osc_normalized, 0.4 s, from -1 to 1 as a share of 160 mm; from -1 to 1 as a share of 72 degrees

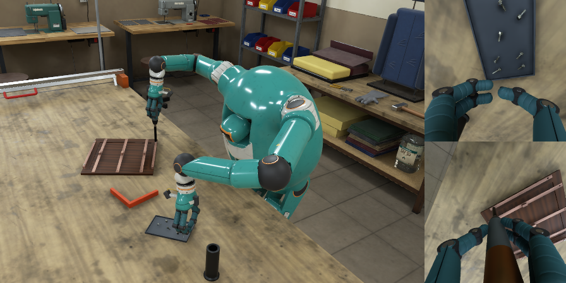R 272 -442 164, 6 1 -100, 81 58 6, 19, tips 0 -18 144, 12 17 145, -12 19 146. L 454 190 37, 1 14 -99, -88 -47 -8, 7, tips 0 13 129, 12 -11 130, -12 -11 130. Base. Camera 951 1043 890, -49 -73 -47, -84 54 5

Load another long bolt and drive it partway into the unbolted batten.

[0.006, 0.011, 0.000, 0.000, 0.000, 0.000, 0.93, 0.000, 0.000, 0.000, 0.000, 0.000, 0.000, 0.000, 0.000, 0.000, 0.000, 0.000, 0.000, 0.000, 0.000, 0.000, 0.90, 0.000, 0.000, 0.000, 0.000, 0.000, 0.000, 0.000, 0.000, 0.000, 0.000, 0.000, 0.000]
